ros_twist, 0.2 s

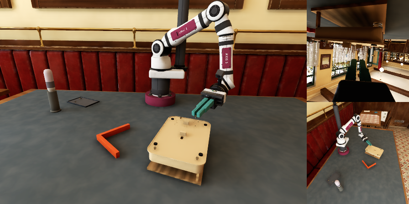R 385 129 107, 76 -60 -23, 62 79 0, 6. Camera 898 12 334, -93 -5 -35, -6 100 1

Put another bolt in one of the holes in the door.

twist: {linear: {x: -0.004, y: 0.007, z: -0.046}, angular: {x: 0.00, y: -0.02, z: 0.07}}
gripper: {position: 0.000}
